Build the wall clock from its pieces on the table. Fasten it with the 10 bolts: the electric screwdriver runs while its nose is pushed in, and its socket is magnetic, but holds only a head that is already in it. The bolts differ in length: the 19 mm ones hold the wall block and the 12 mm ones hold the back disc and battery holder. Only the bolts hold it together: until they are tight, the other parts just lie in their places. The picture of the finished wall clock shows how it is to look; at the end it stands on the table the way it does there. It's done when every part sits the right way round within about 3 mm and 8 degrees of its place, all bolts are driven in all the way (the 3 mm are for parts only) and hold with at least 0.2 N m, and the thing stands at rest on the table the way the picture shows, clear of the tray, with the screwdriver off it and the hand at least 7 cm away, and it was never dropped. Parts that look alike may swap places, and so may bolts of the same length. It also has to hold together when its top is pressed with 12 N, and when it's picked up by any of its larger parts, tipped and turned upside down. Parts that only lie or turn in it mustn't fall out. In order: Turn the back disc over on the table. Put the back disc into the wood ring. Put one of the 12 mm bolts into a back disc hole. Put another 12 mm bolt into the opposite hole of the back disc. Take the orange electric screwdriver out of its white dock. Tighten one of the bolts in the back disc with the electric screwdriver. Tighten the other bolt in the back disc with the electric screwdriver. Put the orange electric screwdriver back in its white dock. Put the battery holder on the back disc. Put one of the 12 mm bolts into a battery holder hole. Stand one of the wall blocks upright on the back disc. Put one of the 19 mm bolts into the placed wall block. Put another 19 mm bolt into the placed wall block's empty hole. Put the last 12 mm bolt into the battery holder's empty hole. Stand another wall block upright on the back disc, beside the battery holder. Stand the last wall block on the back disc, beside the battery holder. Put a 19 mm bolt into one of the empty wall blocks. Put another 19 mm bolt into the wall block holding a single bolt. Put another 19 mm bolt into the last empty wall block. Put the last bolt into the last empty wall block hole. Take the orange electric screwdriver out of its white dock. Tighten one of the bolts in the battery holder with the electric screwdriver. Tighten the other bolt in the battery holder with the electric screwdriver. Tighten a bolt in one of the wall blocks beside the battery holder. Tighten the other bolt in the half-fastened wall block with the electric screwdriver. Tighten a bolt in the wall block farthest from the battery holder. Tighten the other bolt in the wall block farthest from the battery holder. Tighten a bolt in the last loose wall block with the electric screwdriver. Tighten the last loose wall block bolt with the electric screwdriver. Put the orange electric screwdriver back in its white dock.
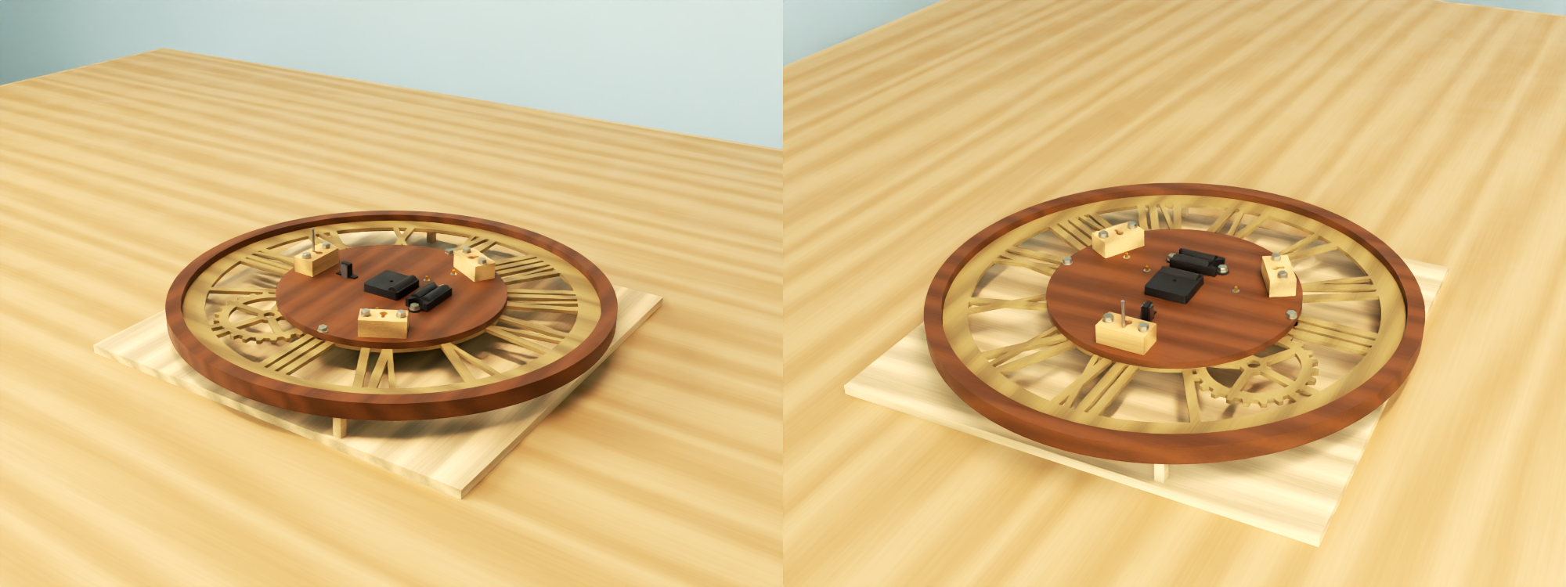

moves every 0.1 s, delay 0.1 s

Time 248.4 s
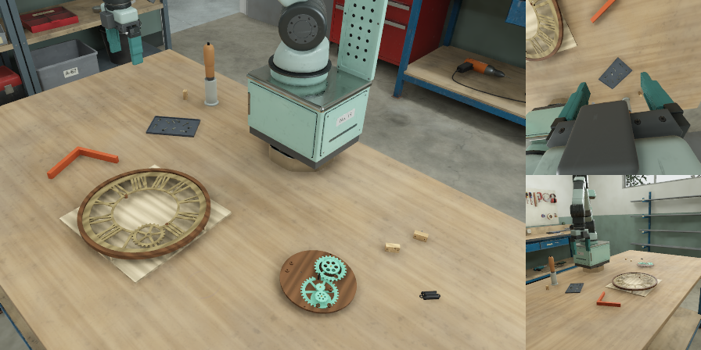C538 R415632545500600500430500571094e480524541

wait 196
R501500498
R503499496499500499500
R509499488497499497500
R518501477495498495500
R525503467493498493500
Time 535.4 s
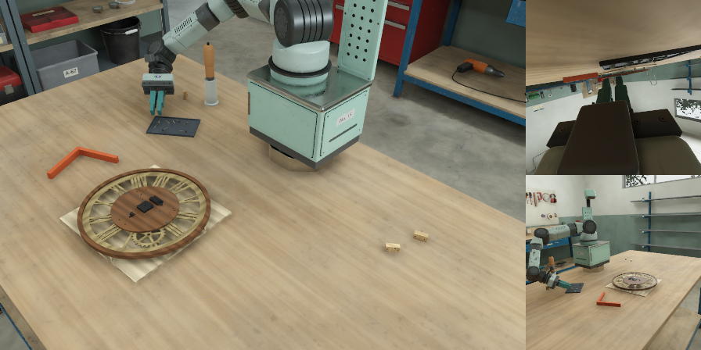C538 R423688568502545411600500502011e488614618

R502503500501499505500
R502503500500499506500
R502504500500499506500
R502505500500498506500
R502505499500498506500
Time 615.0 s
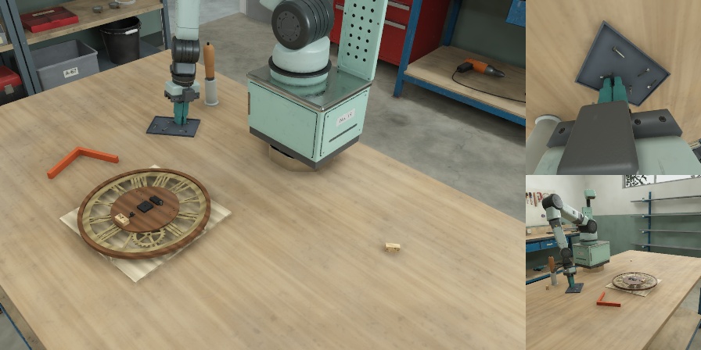C538 R441696568486598490421483441006e465560588

R500500500
R500498500
R499494498500501500500
R498490496500503500500
R494490492500507500500
R491494487500511500500e493494486
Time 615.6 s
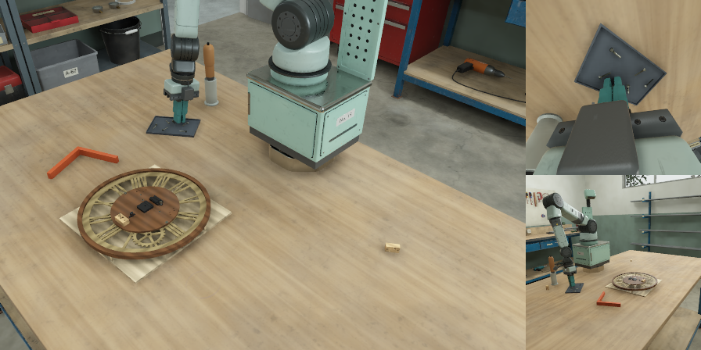C538 R441694567486598490420482442006e466557586

R492501487500510500500
R494506490500508500500
R496508495
R498507498500501500500
R499505500
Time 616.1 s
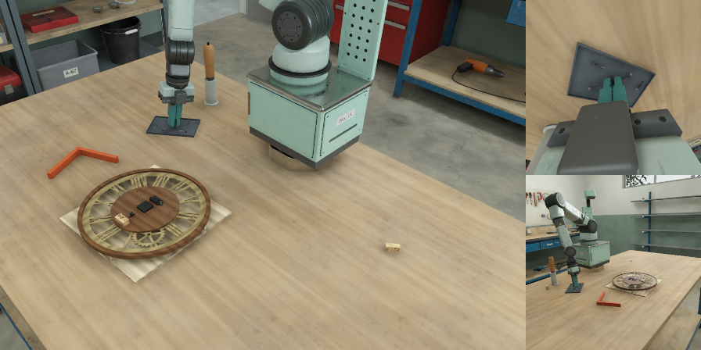C538 R438695561485598492412483455006e462558583

R500503500
hold
hold
hold
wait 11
R500500500500501500504
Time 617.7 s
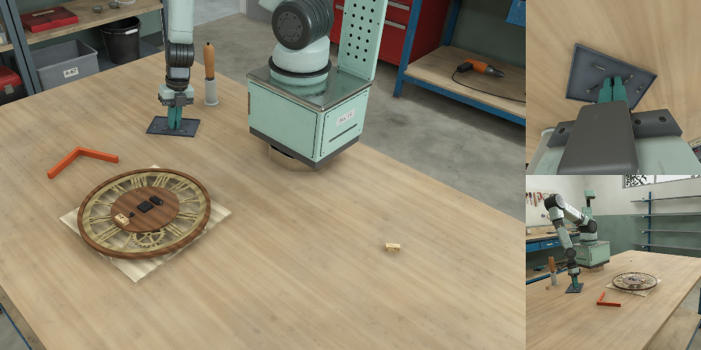C538 R437696561484598492412483455006e462560584

hold
hold
hold
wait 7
R501500500
R501499500
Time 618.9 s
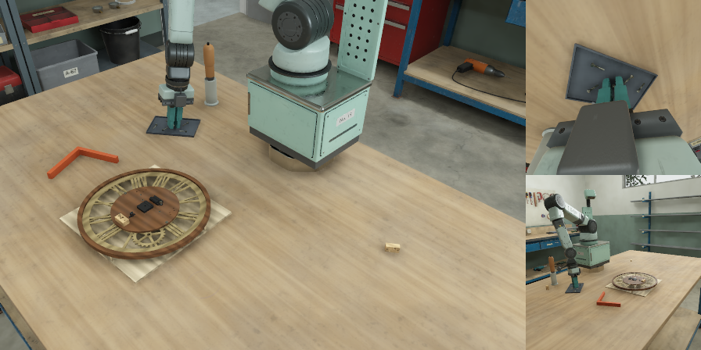C538 R437696561484598492412483456010e462560584

R500496500
R500492500501500501500
R500490500505500501500
R500490501509500502508
R500492501512500503500
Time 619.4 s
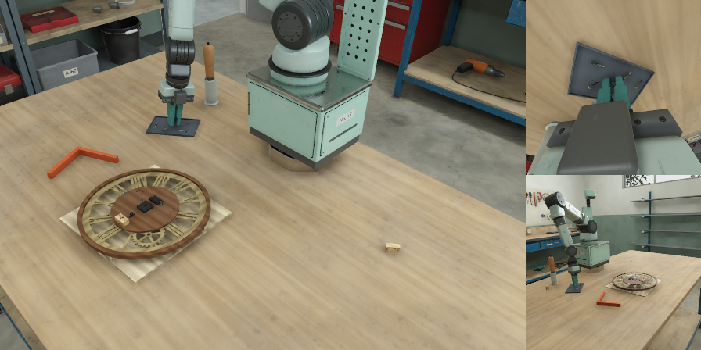C538 R437693561483599497412484455010e463557582

R500495502515500504500
R499496502516500505500
R499496502517501505500
R500497502517501505500
R501498502517501505500
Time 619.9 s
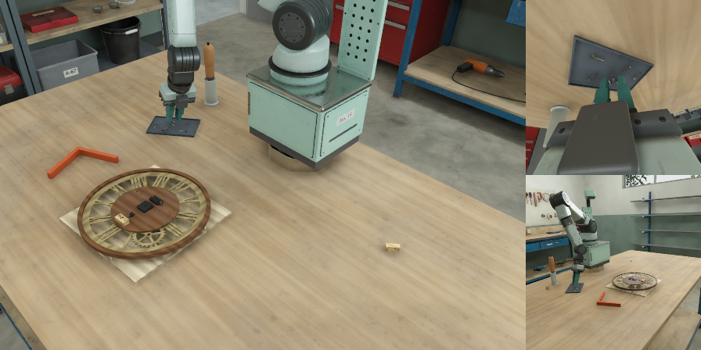C538 R437690563474593525413489452018e458557574

R501498502517502505500
R500497502517502505500
R499497502517502505500
R500498502517502505500
R500498502516502505500
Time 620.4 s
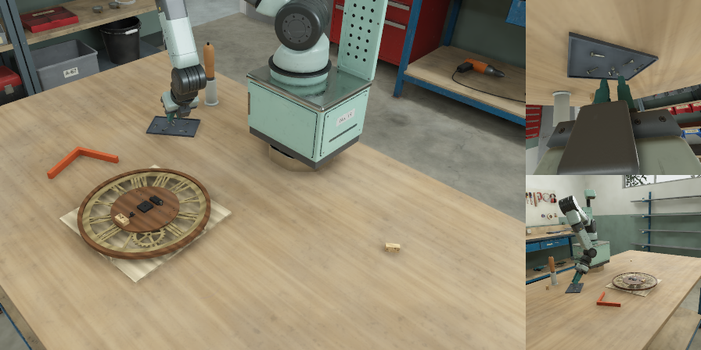C538 R437688564467578553412495452018e448564560

R500499501516502505500e484526473
R500500501516502505500
R501501501514502505500
R500501501509501504500
R500501500505501502500
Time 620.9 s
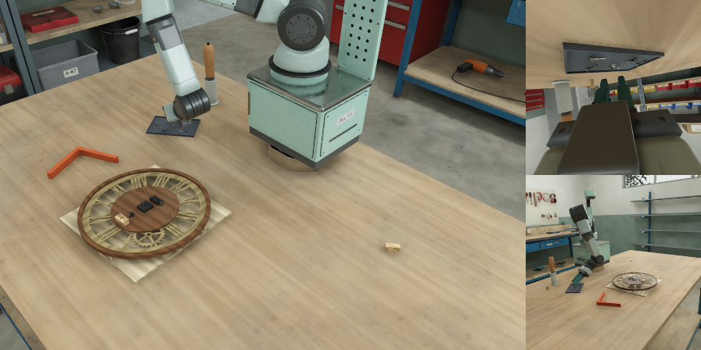C538 R438688565462557573411499454018e441577545

hold
R500500500501500500500
hold
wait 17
R500500500500500500503
R499502500
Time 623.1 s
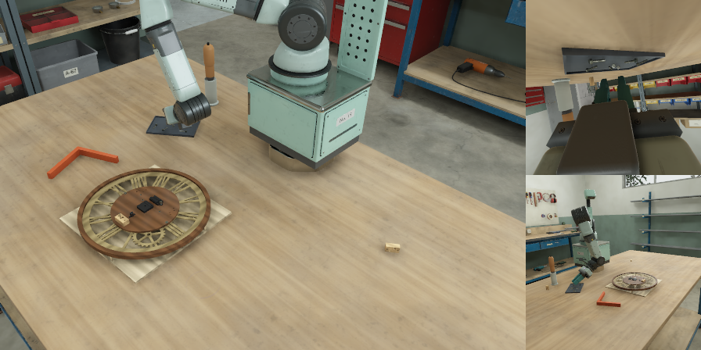C538 R438688565462554575411500455018e440580543

R498504499500499500500
R498508499500497500496
R497511499500496500500
R498510499
R500507499
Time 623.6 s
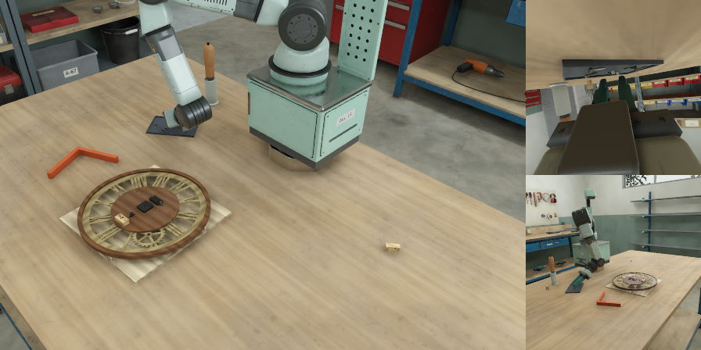C538 R436692564459554573413500451017e439584542

R500505500
R499503500
hold
R500501500
Re500502504
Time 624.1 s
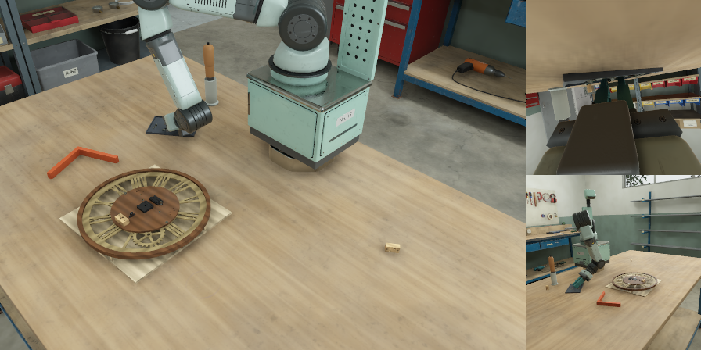C538 R436694564459554573413500451017e438586541

hold
hold
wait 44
R500500500500500500483
hold
hold
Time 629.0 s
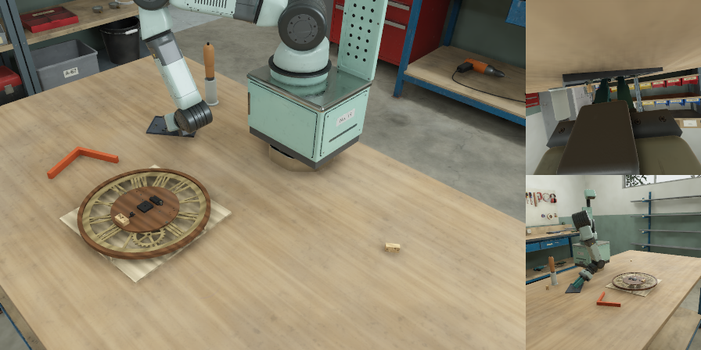C538 R436694564459554573413500451016e438586542

hold
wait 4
R500497499
R501492497499500499500
R500488492497500498500
R498485483494501497500
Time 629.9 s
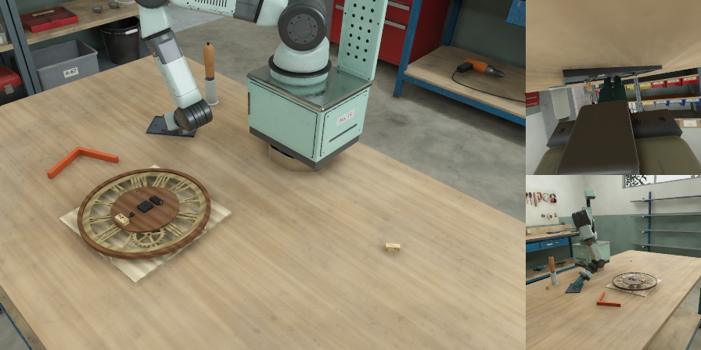C538 R436692564459555573413500451006e439584542

R496483474491503495500
R494485464487504493500e511466504
R493488458485504493500
R493490455484504493500
R493491455484504493500
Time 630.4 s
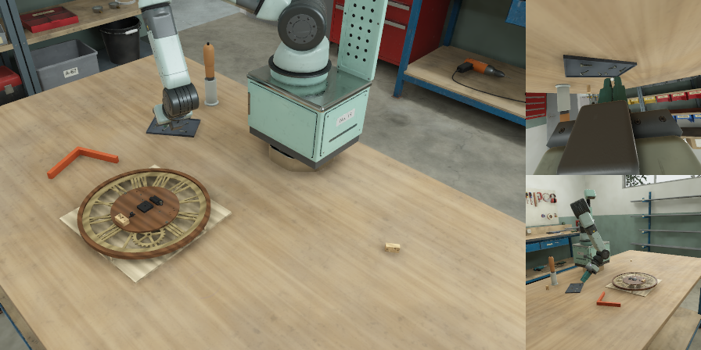C538 R435685548469571563410500455006e444568543

R492493454483505493500e508485508
R491494454483505493500
R492494455483504493500
R493495455483504494500e501500509
R493496454483504494500
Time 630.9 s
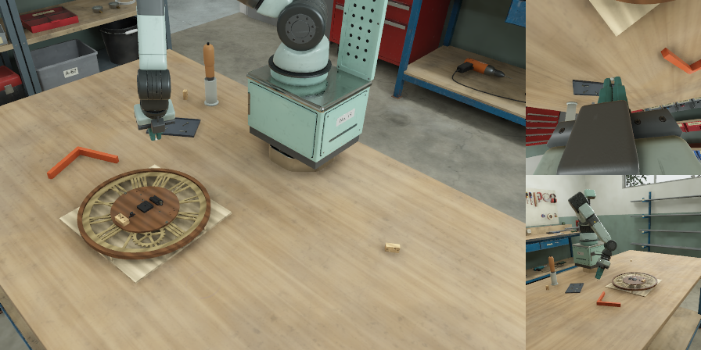C538 R431680522484591540407500463006e447560545

R493496454483504494500
R492494454483504495500e497510508
R493494455483504496500
R494496454483505495500
R493496452483505495500e493519505
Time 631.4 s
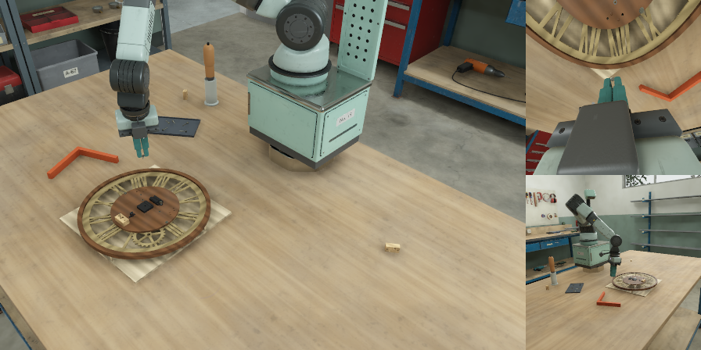C538 R428678497497599510405500470006e446564549

R493497453483504496500
R494497452482504497500
R494498453482504497500
R493501454483504497500e491528500
R493504457484504497500
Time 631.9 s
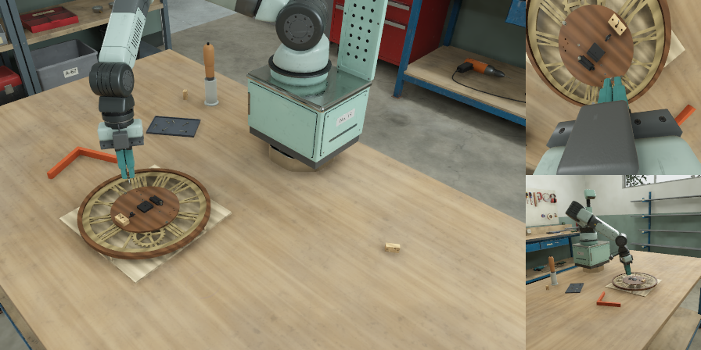C538 R425676470505597478402500479006e442575550

R495508462486504498500
R496512474490503499500
R498513485494501499500
R499509493497500500500
R499505498
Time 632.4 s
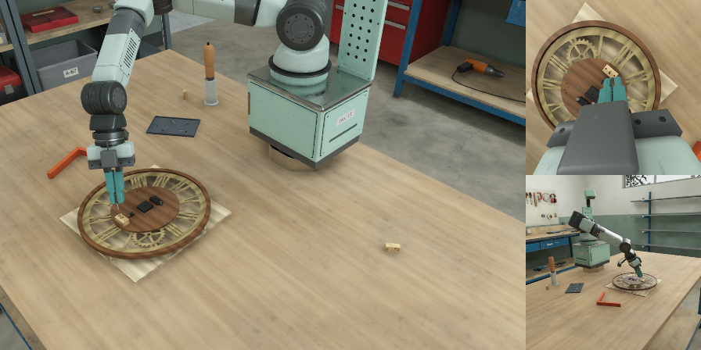C538 R423680453507590457401500484006e438589548

R500502500
hold
R500500501500500500500
hold
R500500500
